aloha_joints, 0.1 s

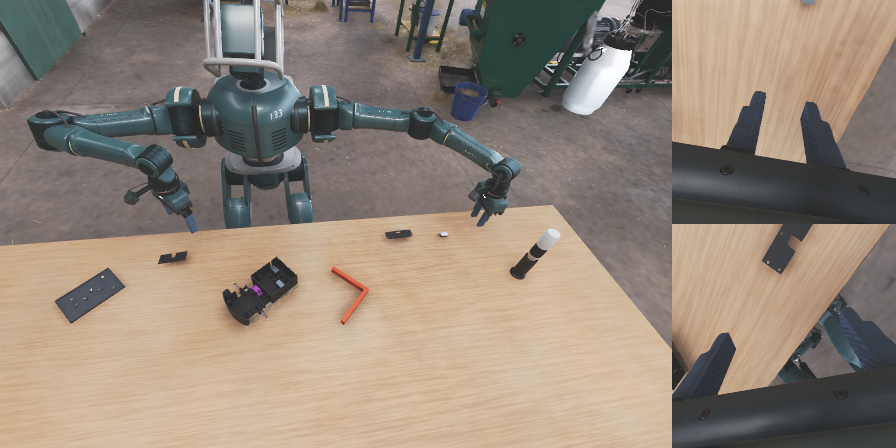R joints 114 63 -103 130 -76 89 113, 338 -229 153, 0 0 -100, -73 -68 0, 98. L joints 99 78 -105 45 -85 87 -122, 373 710 86, 0 0 -100, -100 -2 0, 34. Torso joints 284. Base. Camera 1005 68 863, -64 15 -75, 16 99 6
[1.736, 1.364, -1.833, 0.791, -1.476, 1.521, -2.134, 0.31, 1.991, 1.098, -1.806, 2.265, -1.333, 1.558, 1.966, 0.89, 0.284, 0.000, 0.000, 0.000]

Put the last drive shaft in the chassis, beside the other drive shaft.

[1.739, 1.366, -1.832, 0.798, -1.480, 1.523, -2.130, 0.31, 1.991, 1.101, -1.806, 2.265, -1.334, 1.557, 1.963, 0.89, 0.284, 0.000, -0.015, 0.000]
